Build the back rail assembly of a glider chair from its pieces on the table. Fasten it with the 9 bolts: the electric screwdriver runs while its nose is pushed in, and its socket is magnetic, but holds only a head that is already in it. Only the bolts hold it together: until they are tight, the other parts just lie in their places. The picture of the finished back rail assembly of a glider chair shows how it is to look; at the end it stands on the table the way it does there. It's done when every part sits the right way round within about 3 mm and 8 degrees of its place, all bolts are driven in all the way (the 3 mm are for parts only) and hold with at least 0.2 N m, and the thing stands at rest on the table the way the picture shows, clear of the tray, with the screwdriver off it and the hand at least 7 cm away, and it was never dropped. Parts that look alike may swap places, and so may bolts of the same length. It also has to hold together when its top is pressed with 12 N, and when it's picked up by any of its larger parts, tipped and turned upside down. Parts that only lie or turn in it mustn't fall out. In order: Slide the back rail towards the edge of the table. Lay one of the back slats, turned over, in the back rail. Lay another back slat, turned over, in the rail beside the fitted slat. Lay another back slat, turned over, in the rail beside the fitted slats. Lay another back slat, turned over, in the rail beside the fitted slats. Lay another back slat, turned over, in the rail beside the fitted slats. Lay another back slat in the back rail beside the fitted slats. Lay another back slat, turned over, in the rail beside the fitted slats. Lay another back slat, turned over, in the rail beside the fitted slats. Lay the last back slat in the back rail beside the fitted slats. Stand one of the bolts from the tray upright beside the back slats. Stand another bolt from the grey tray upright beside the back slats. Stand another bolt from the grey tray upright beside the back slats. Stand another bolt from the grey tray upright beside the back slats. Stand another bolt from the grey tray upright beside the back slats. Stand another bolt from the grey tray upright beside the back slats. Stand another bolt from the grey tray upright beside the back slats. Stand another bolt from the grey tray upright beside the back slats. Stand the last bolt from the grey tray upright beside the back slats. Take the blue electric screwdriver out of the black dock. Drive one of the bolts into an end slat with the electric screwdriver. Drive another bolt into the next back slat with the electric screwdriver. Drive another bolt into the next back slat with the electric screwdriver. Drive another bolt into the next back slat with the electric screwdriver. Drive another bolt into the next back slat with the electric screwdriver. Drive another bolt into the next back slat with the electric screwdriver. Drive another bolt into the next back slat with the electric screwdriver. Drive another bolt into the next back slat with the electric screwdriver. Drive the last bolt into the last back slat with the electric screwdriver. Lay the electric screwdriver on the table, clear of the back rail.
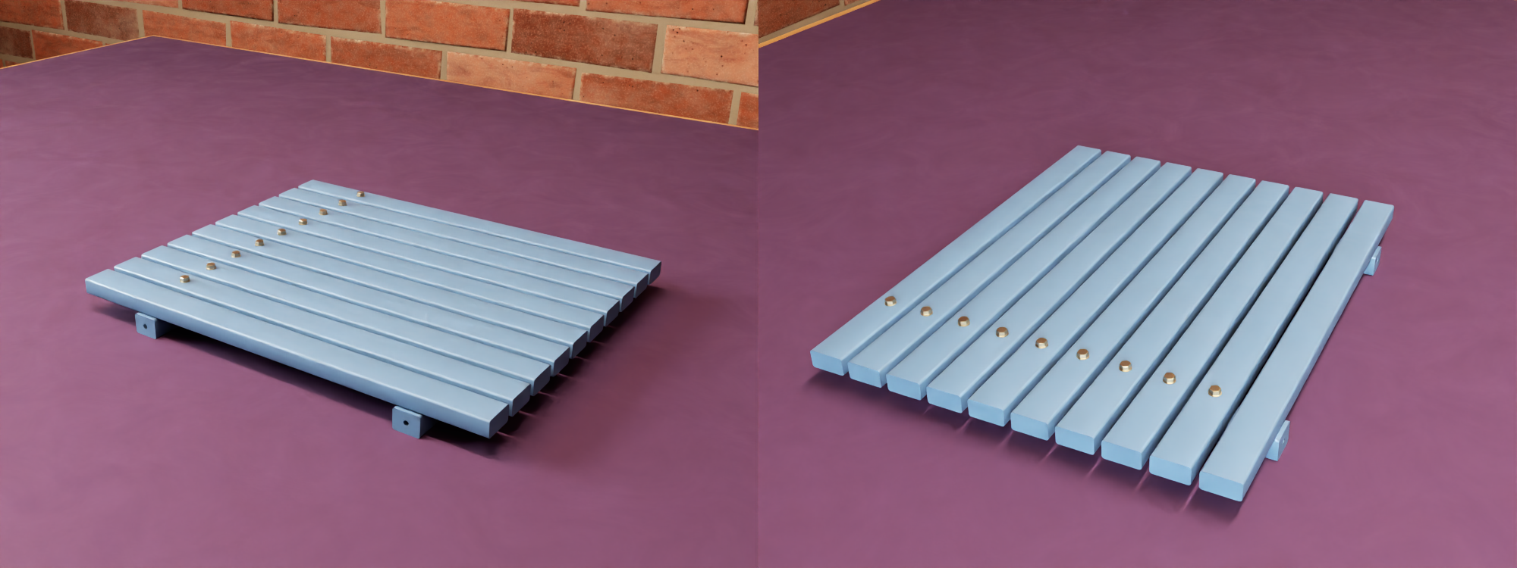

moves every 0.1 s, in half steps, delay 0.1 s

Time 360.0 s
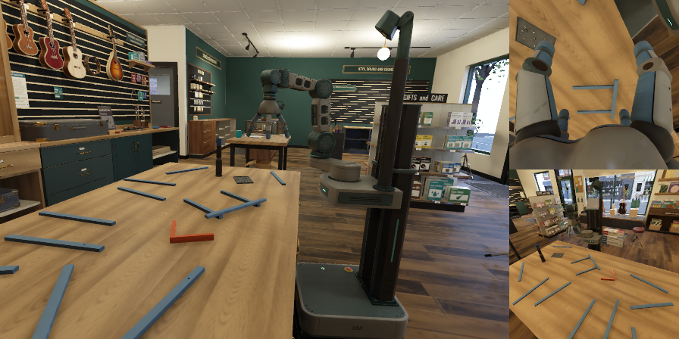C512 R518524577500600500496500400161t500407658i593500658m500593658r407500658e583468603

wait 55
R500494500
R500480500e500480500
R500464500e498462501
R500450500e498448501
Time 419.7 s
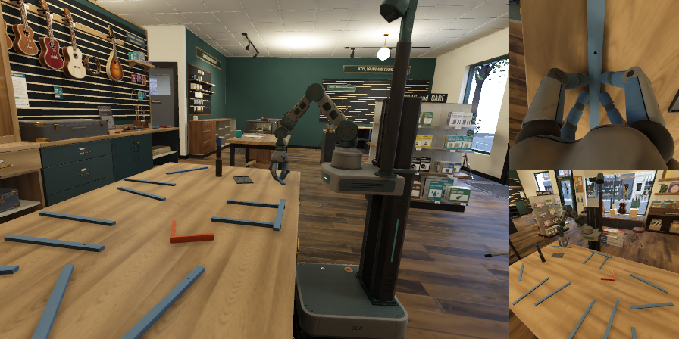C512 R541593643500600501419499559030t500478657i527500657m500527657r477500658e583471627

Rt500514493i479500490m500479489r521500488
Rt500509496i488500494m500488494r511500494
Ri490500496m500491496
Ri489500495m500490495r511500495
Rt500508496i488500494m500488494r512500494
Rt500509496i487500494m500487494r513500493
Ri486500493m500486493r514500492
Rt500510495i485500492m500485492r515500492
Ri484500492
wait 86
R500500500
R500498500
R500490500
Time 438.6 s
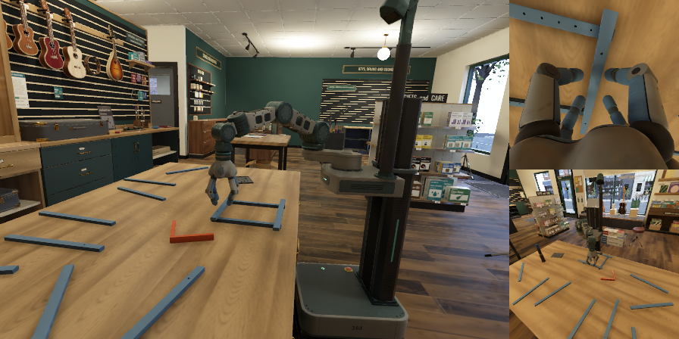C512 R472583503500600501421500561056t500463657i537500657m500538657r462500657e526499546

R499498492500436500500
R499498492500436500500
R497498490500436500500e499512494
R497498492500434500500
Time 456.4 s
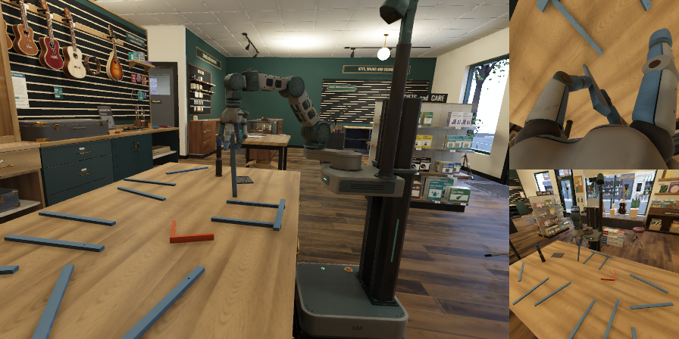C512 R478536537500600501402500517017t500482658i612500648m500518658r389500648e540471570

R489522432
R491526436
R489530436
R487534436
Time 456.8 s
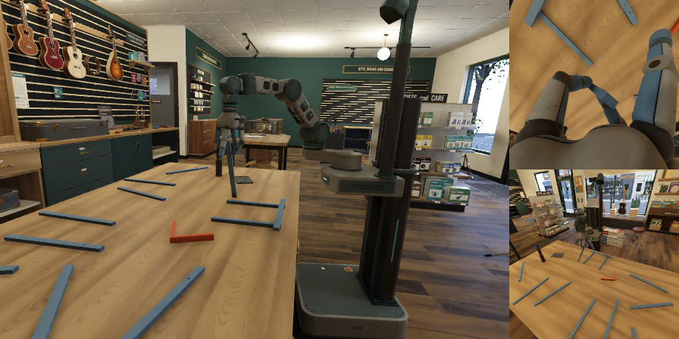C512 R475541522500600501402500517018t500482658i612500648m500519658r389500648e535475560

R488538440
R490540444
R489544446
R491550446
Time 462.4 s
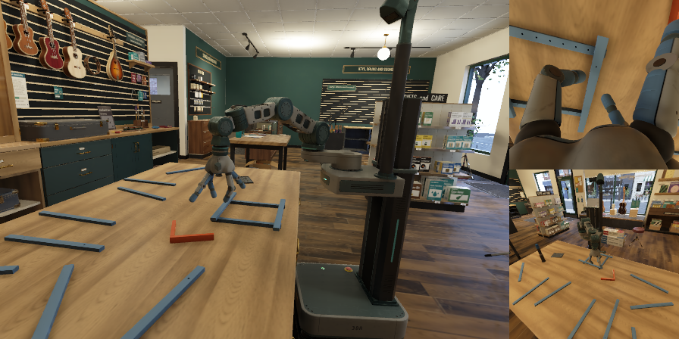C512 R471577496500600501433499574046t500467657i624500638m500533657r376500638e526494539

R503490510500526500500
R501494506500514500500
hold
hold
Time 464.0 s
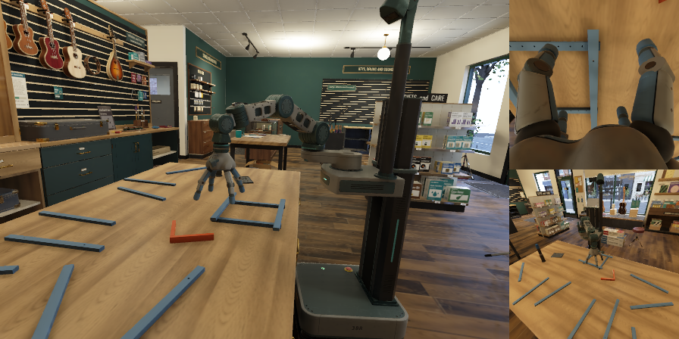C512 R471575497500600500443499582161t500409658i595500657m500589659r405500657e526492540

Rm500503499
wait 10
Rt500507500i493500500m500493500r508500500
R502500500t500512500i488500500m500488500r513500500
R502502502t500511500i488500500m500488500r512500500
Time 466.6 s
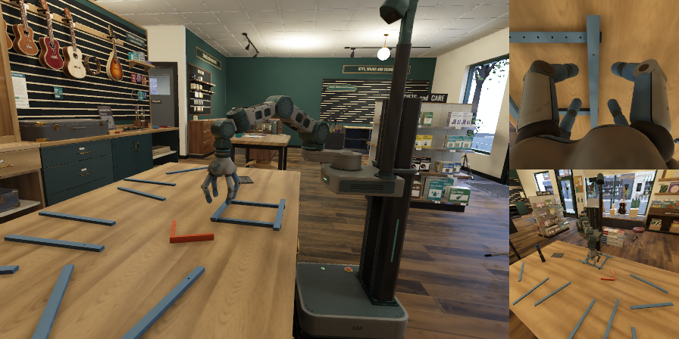C512 R472581502500600501443499582074t500456658i548500658m500549658r455500658e526493544

R501512510t500505500i494500500m500494500r506500500
R501514508t500502499i498500499m500498499r501500499
R501518504t500505498i495500498m500495498r507500498
R502520502t500501500i497500500m500497500r502500500
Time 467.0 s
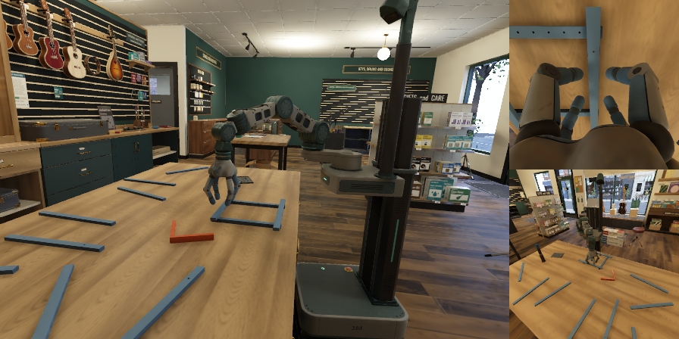C512 R472584504500600501443499582059t500462657i540500658m500540658r461500657e526494545

R502520500
R500520500
R500514500
R500510502
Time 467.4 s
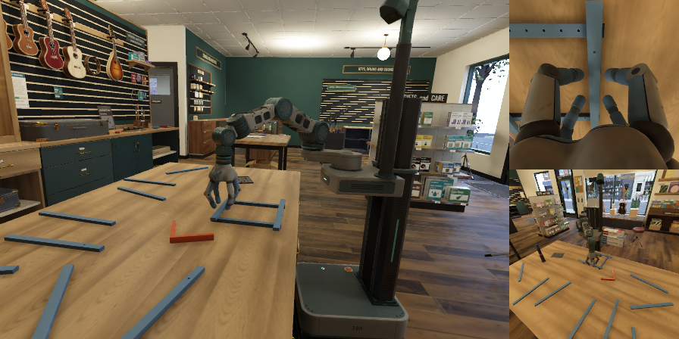C512 R472588504500600501443499582056t500463658i537500658m500538658r463500657e525496544

R500504502
hold
hold
hold
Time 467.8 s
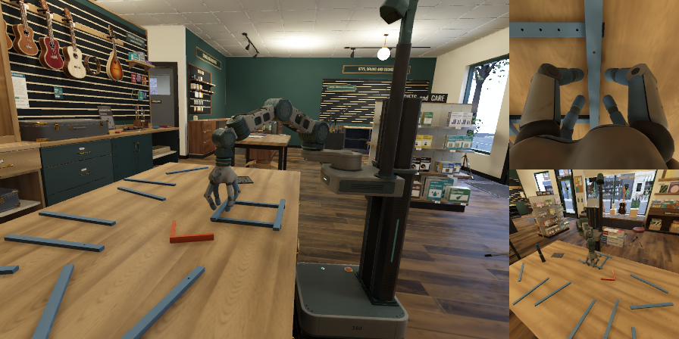C512 R472589504500600501443499582056t500463658i537500658m500537658r463500658e525496544

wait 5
Rt500505500i494500500m500494500r505500500
hold
Rt500506500i494500500m500494500r505500500
Rt500506500i494500500m500494500r505500500
Rt500506500i494500500m500494500r505500500
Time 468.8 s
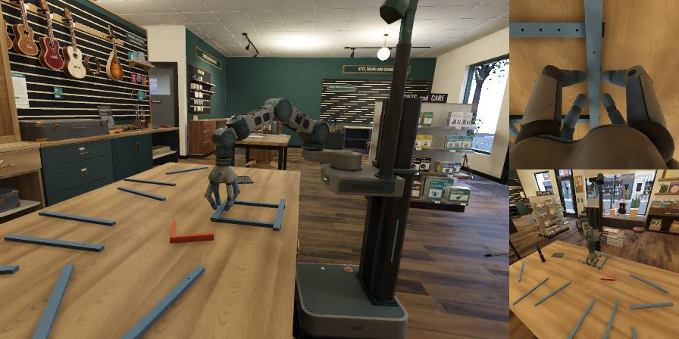C512 R472589504500600501443499582042t500470658i530500658m500531658r468500658e525496544

Rt500506500i494500500m500494500r505500500
Rt500506500i494500500m500494500r505500500
Rt500501500i499500500m500499500r505500500
Rr505500500
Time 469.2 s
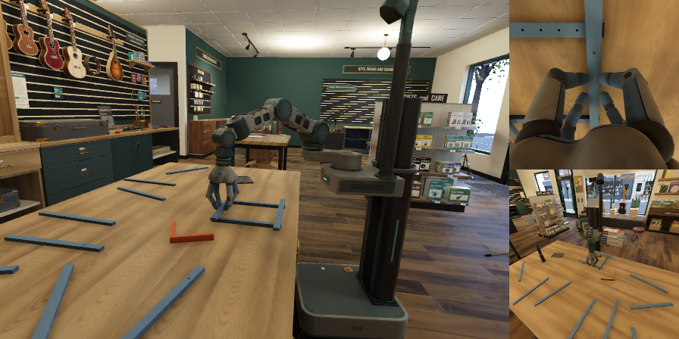C512 R472589504500600501443499582034t500474658i526500658m500527658r474500658e525496544

Rt500506498i493500497m500492497r505500498
Rt500512495i484500493m500484493r512500494
Rt500516493i477500489m500477489r519500490
Rt500515493i477500489m500477489r520500490
Rt500509496i485500493m500485493r513500494
Rt500510495i484500492m500484492r514500493
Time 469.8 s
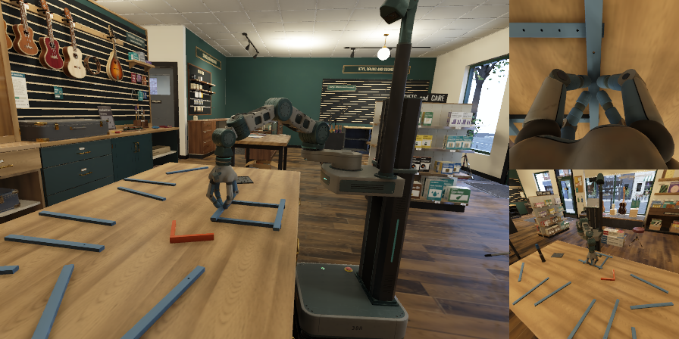C512 R472589504499600500443499582022t500479656i520500656m500520656r479500655e525495544

Rt500511495i483500492m500483492r515500493
Ri482500491m500482491r516500492
hold
R502504500
R502500500
R502492500
R502480500
R509472495500500498500
R520472489499500496500
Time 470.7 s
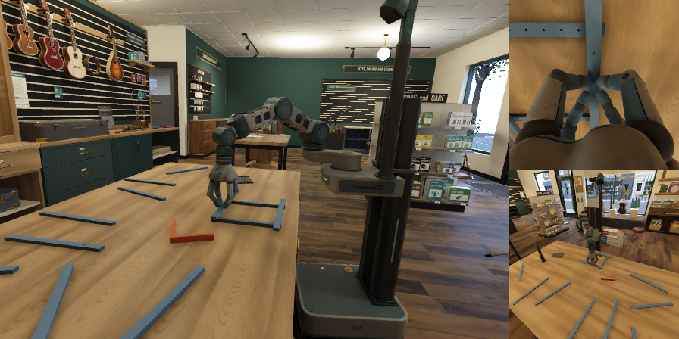C512 R473586504500600500443500582022t500479656i520500656m500520656r479500655e526493545

R539478481499500494500
R560484476497500492500
R577492470497500490500
R585496468498500488500e525484497
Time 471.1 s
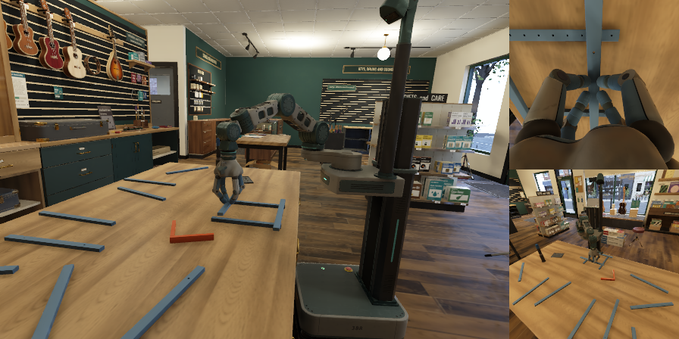C512 R483582500505600499443504582022t500479656i520500656m500520656r479500655e530488545

R590500466498500488500
R590500466496500485500
R584502465496500487500
R571504470497500490500
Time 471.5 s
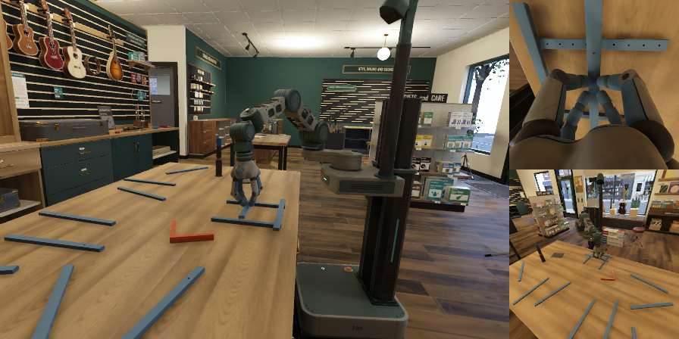C512 R502582492513599497444510582022t500479656i520500656m500520656r479500655e536485543

R551504479499500492500
R532504488499500494500
R517504494
hold
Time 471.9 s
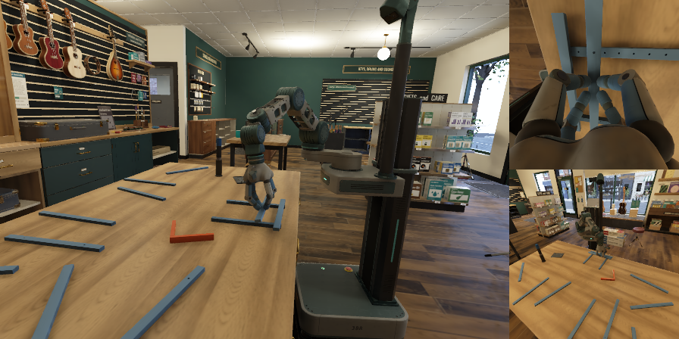C512 R512583488518598496445514582022t500479656i520500656m500520656r479500655e537484541

R502500500500500498500
hold
hold
hold
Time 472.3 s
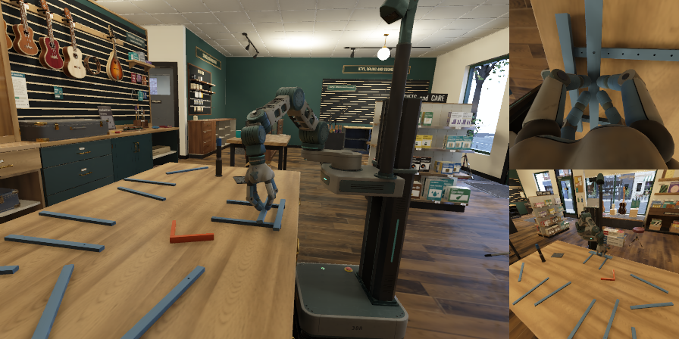C512 R512583488519598496445514582022t500479656i520500656m500520656r479500655e537484541

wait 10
R502500500
R506502501
R514504502
R522508503
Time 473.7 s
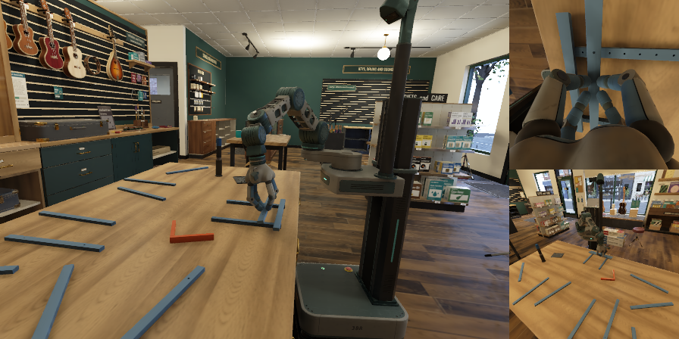C512 R514584488519598496445514582022t500479656i520500656m500520656r479500655e538484541

R526510504
R524510503
R518508501500502502500
R512508500
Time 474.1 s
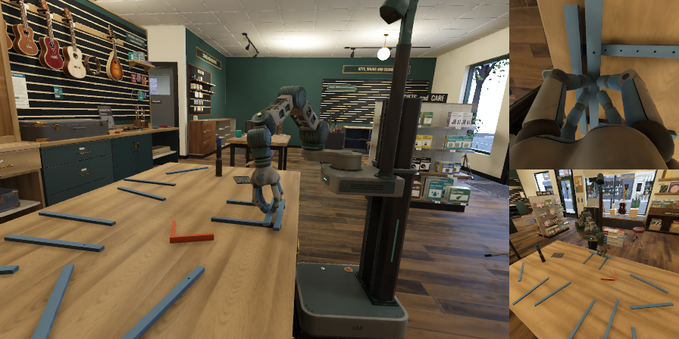C512 R519586489518598495445514582022t500479656i520500656m500520656r479500655e540483542

R506508499500500500500
hold
R500502500
hold
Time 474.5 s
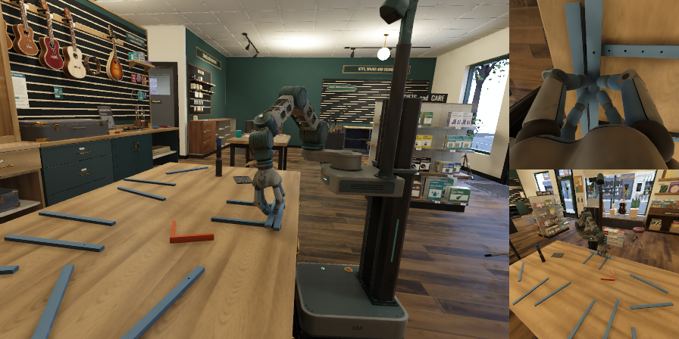C512 R519587489518598495445514582022t500479656i520500656m500520656r479500655e540483541

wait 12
R500500500
R500502500e499508504
R500506500
hold
R500502498
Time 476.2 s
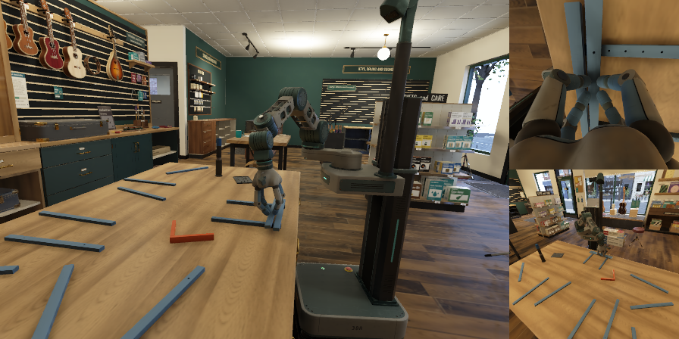C512 R519588489518598496445514582022t500479656i520500656m500520656r479500655e540485542

hold
hold
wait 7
R502500498t500510495i484500492m500485492r514500493
Rt500502498i495500496m500495496r505500497
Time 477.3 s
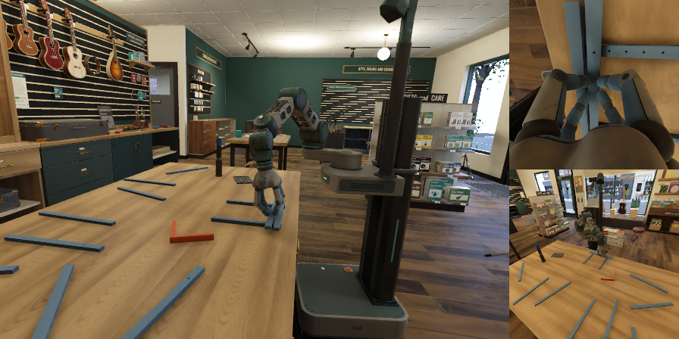C512 R519588488518598495445514582022t500479656i520500656m500520656r479500655e540485541

Rt500493500i506500500m500506500r494500501
R500498500t500490501i510500501m500510501r490500502
Ri512500503m500512503r489500503
Ri507500502m500507502r494500502
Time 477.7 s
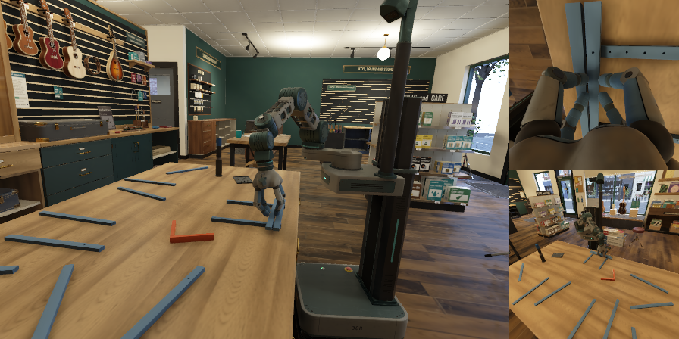C512 R520588488518598495445514582039t500471657i528500657m500528657r472500657e540484541

Rt500499501r497500501
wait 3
R500498500r498500501
R500492500
R502480498500500502500r499500500
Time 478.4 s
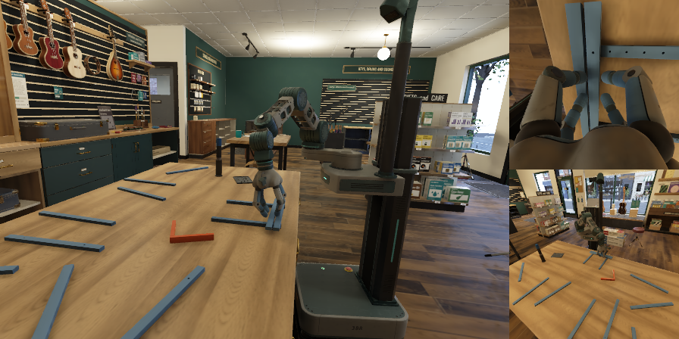C512 R520587488518598496445514582042t500470658i531500658m500531658r469500658e541484541

R501468496501500508500t500493500i507500500m500507500r493500500
R499456492504500513500
R500450488506500517500
R500452486505500519500
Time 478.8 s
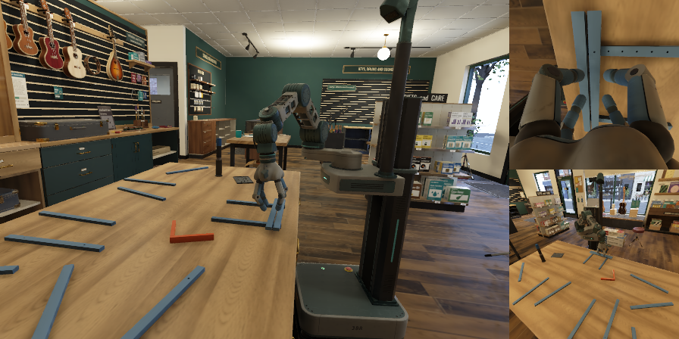C512 R519579487510599497444508583055t500463658i537500658m500537658r463500658e546479542

R500460488506500517500
R501472492504500513500
R501486496503500508500
R500494498
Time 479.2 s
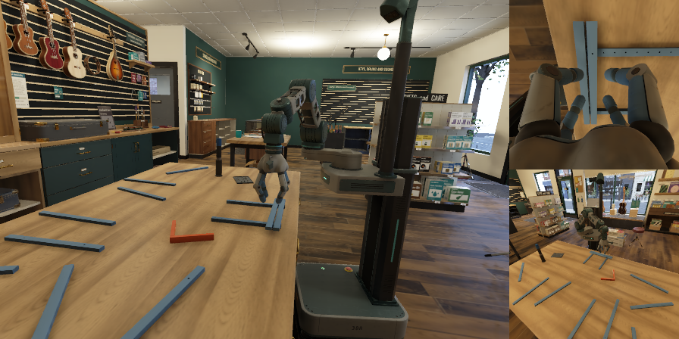C512 R519572485500600500444500583056t500463658i537500658m500538658r462500658e551475541

hold
hold
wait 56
R497500504
R491500509500502502500
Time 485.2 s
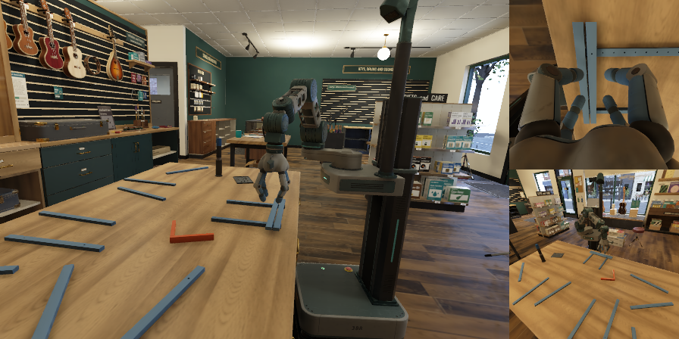C512 R519572485500600500444500583056t500463658i537500658m500538658r462500658e551475541

R477500519501508504500
R460500537503516508500
R444502553502522512500
R433502563502528516500
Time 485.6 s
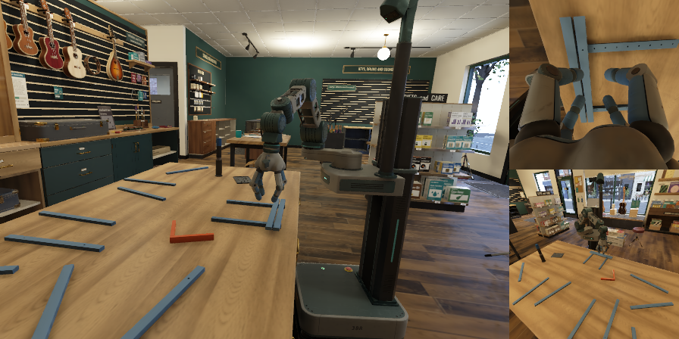C512 R512573490496600502451496587056t500463658i537500658m500538658r462500658e550475545

R424502568501530518500
R420502569501532518500
R419502571499532518500e488508531
R419502571499530518500
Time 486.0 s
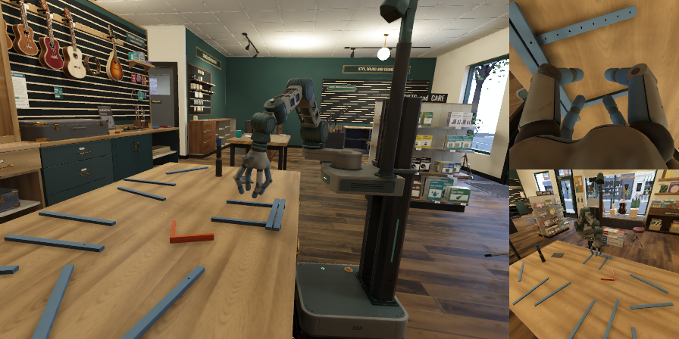C512 R496573505484599505473491596056t500463658i537500658m500538658r462500658e547475551

R419500571497530520500
R419502571497530520500
R421504574497530520500
R421504574495530520500
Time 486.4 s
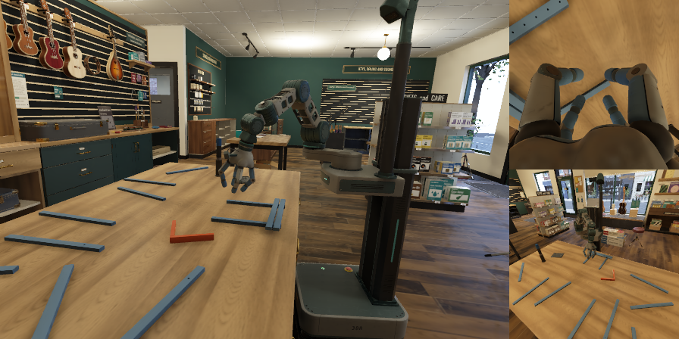C512 R476574523471595508499491600056t500463658i537500658m500538658r462500658e543476557

R422502570493530521500
R422500570493530521500
R422502568493528521500
R420502567491528521500
